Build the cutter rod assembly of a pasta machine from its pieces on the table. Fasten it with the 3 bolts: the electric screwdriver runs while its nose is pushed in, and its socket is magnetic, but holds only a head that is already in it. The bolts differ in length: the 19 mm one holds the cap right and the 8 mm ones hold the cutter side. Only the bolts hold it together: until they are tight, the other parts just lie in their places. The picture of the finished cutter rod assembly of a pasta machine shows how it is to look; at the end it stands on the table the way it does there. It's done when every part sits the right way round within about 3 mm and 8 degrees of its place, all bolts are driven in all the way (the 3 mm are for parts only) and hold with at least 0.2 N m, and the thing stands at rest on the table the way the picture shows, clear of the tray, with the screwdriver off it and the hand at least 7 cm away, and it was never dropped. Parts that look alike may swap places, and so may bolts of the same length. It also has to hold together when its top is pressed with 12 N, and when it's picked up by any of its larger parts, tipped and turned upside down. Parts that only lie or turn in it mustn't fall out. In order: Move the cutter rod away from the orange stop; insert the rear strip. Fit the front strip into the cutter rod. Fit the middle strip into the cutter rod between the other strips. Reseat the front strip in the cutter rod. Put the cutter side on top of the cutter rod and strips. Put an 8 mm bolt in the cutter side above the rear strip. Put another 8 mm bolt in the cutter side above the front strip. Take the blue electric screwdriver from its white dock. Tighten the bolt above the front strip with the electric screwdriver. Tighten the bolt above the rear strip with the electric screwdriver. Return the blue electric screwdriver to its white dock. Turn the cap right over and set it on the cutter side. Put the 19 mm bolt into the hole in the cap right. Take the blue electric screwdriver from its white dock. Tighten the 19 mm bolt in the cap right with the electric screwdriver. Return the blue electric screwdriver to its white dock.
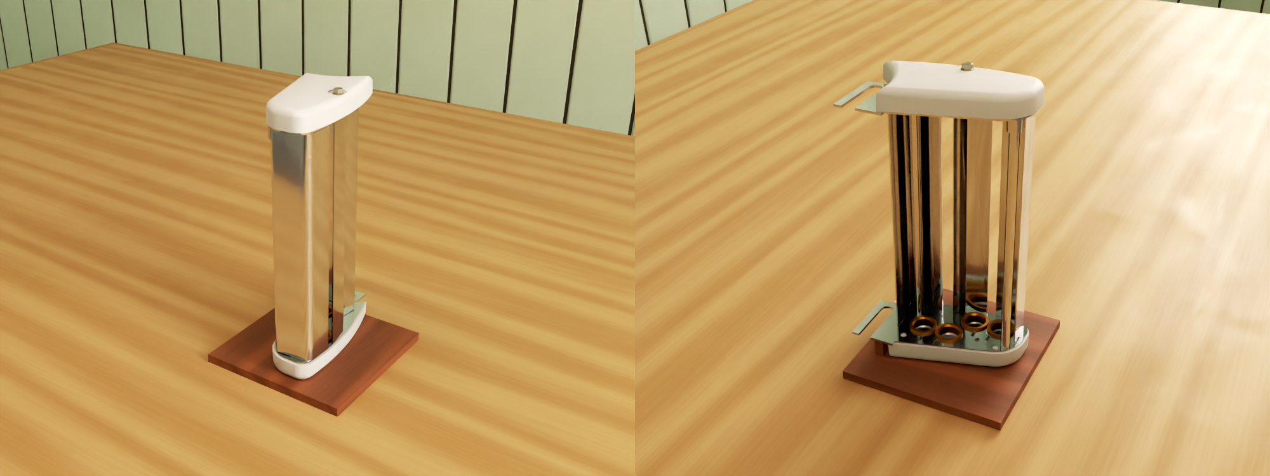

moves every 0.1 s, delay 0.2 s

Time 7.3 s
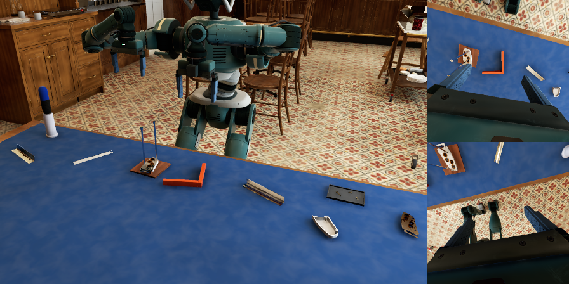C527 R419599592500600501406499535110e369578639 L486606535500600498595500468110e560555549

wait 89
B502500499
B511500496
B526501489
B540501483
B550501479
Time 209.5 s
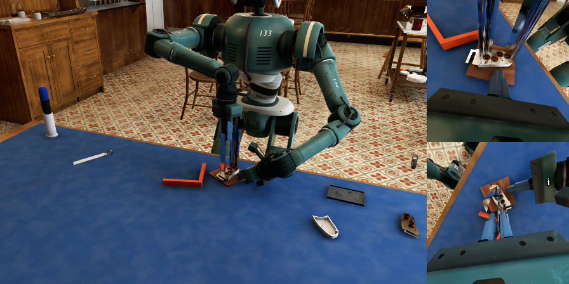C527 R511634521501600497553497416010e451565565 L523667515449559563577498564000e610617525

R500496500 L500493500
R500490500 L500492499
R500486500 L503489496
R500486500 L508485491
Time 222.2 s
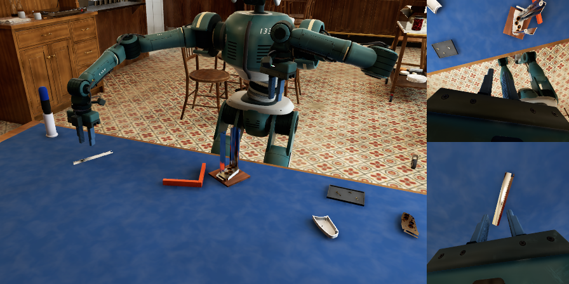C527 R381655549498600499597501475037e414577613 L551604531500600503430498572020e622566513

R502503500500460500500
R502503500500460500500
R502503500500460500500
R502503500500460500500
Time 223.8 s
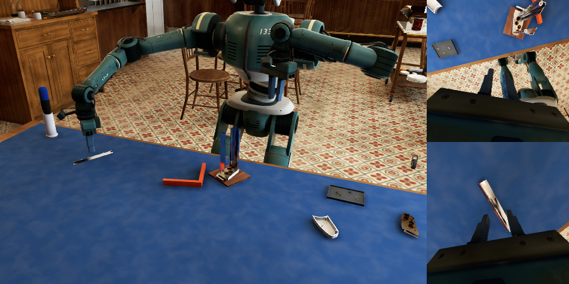C527 R386663548501600501444500583037e415581613 L551604531500600503430498572020e622566513

R500517500500497500500
R500509500
hold
hold
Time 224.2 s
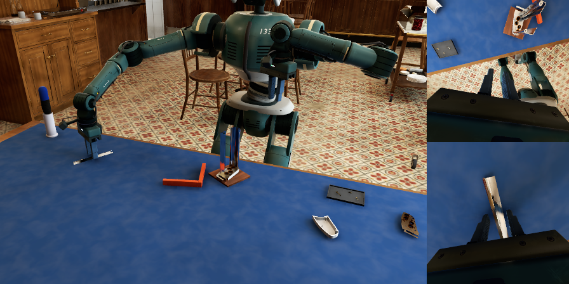C527 R386669548501600501436500577037e416585611 L551604531500600503430498572020e622566513

hold
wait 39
R500501501
R500502501500500500486
hold
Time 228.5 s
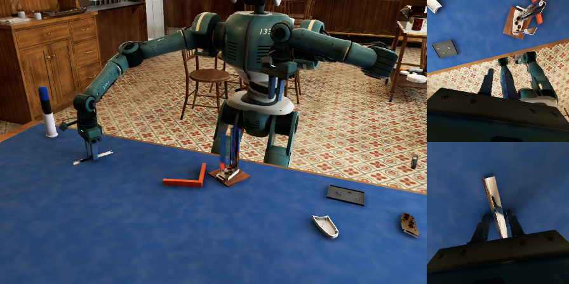C527 R386669549501600501437500577037e416585611 L551604531500600503430498572020e622566513

hold
hold
hold
R500501500
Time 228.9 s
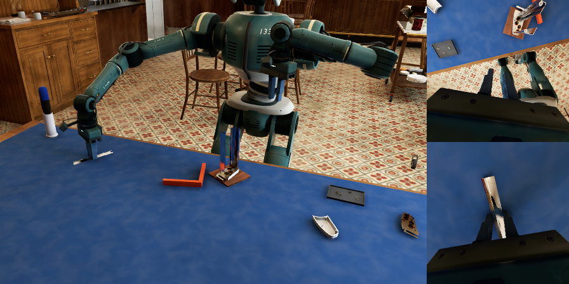C527 R386670549501600501437499577023e416585611 L551604531500600503430498572020e622566513

R499502502500504500500
R496502506500511500500
R493502510500517500500
R492502513501519500500
R493502514501519500500
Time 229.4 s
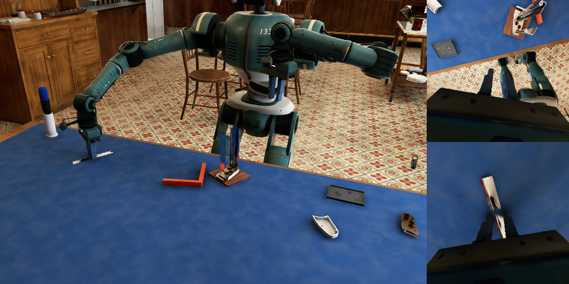C527 R385670550501600501448500585023e415585612 L551604531500600503430498572020e622566513

R494502514500519500500
R495502515500519500500
R497502514501519500500
R498502515501519500500
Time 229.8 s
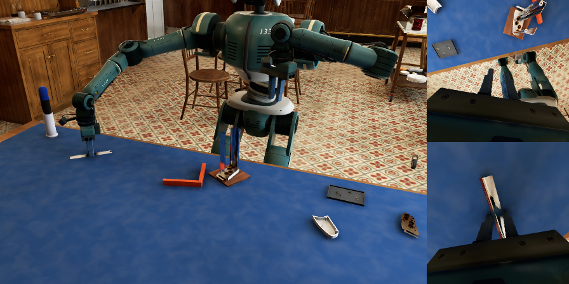C527 R382670555501600500474500597023e414584617 L551604531500600503430498572020e622566513

R499502514500519500500
R499502515500519500500
R500502514501519500500
R502502514501519500500
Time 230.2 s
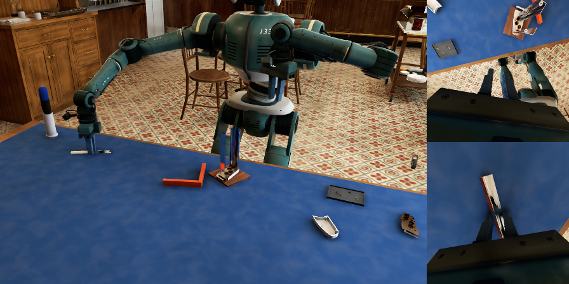C527 R381670561501600500502500600023e413583622 L551604531500600503430498572020e622566513

R503501514500518500500
R504501514500518500500
R505502513500519500500
R506502512500519500500
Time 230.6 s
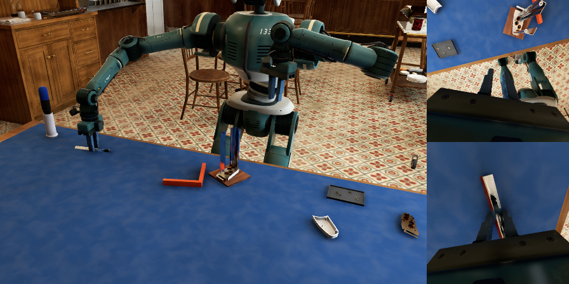C527 R382670567500600500530500595023e412582628 L551604531500600503430498572020e622566513

R506502512500519499500
R507502512500519499500
R508501511500519500500
R509501511500518500500
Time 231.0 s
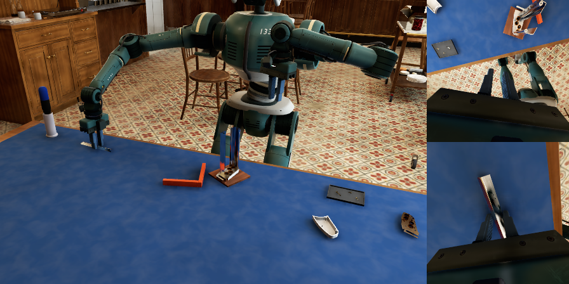C527 R384670572500600499556501583024e412580634 L551604531500600503430498572020e622566513

R509501510500519499500
R511501510500515499500
R515501512500508500500
R517501513500505500500
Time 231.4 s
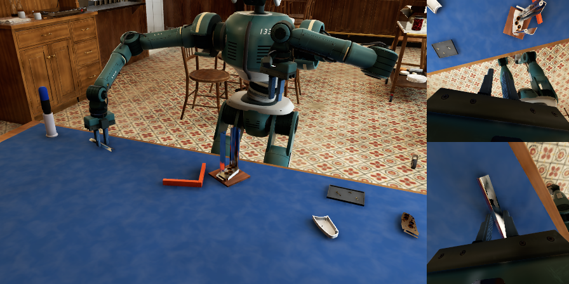C527 R387669576499600499575501566024e412579639 L551604531500600503430498572020e622566513

R516501512500510499500
R515501510500515499500
R515501508501517499500
R515501507501517499500
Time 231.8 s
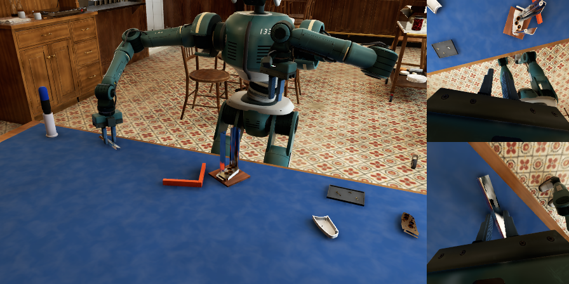C527 R394669582499600498584502554024e412577645 L551604531500600503430498572020e622566513

R516501506500517499500
R516501505499517499500
R517501504500518500500
R517501504500518500500
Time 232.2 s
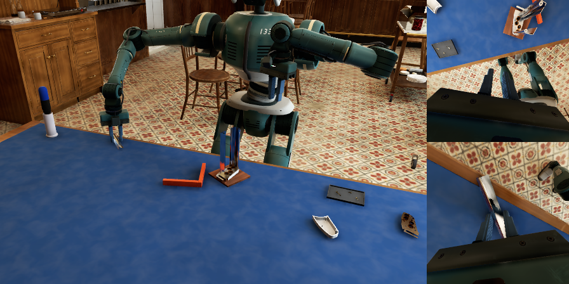C527 R400669585499600498595502530023e413576649 L551604531500600503430498572020e622566513

R517501502500517499500
R517501500500517499500
R517501499500517500500
R518501498500517500500
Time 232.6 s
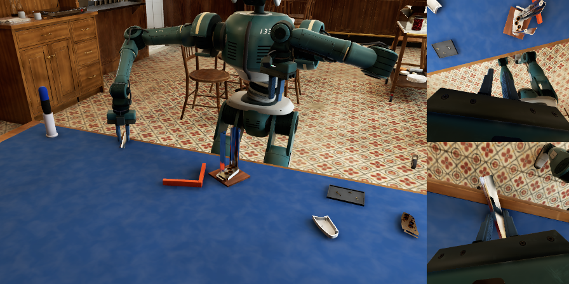C527 R407669587498600499600502504023e413576650 L551604531500600503430498572020e622566513

R517501498500518500500
R517501496500518499500
R517501495499517499500
R513501495499514500500
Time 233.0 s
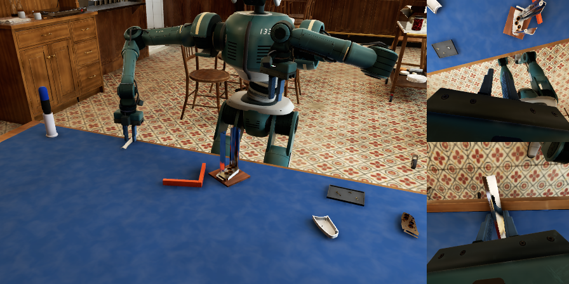C527 R414669586498600499598502478023e413576650 L551604531500600503430498572020e622566513

R507501498500507500500
hold
hold
hold
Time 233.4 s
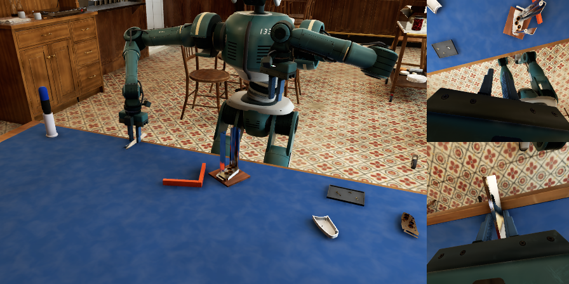C527 R417669585498600499594502466023e413577649 L551604531500600503430498572020e622566513

hold
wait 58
R500499500500500500518
R500494500
R499488500
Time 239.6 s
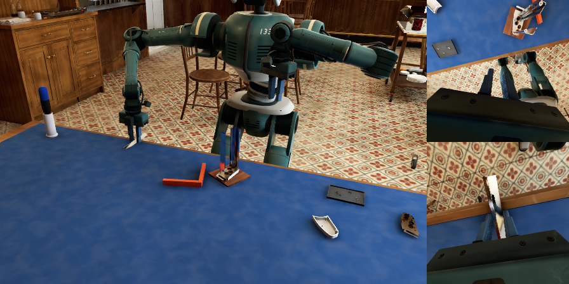C527 R417669585498600499594502466023e413577649 L551604531500600503430498572020e622566513

R499483500
R499481501500500498500
R500482508501500492500
R501486515501500486500
